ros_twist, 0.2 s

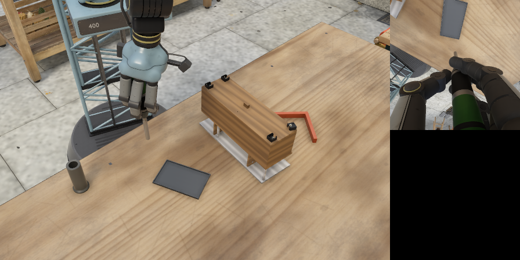R 695 -35 1049, -6 -13 -99, 80 -60 3, 26, tips 0 -17 176, 30 -2 174, 0 32 179, -30 -1 174. Base. Camera 1377 -184 1638, -65 28 -71, 39 92 0

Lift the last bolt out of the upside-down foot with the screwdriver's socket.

twist: {linear: {x: 0.048, y: 0.211, z: 0.012}, angular: {x: -0.03, y: -0.03, z: -0.07}}
gripper: {position: 0.012}
thumb: {thumb_x: 0.000, thumb_y: 0.000, thumb_z: 0.000}
index: {index_x: 0.000, index_y: 0.000, index_z: 0.000}
middle: {middle_x: 0.000, middle_y: 0.000, middle_z: 0.000}
ring: {ring_x: 0.000, ring_y: 0.000, ring_z: 0.000}
cmd_vel: {linear: {x: 0.000, y: 0.000}, angular: {z: 0.00}}
